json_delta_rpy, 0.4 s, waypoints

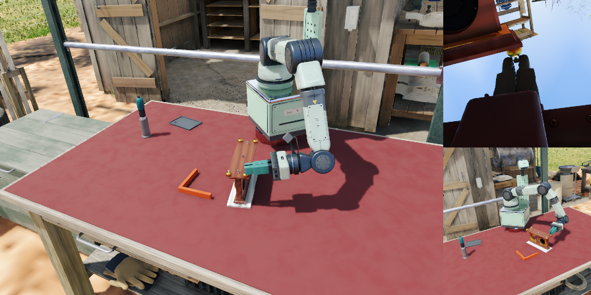R 296 419 155, 94 -33 -10, 34 94 1, 6. Camera 602 1270 760, -22 -84 -50, -95 29 -7

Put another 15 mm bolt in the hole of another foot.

{"arm": {"grip": 0.22}}
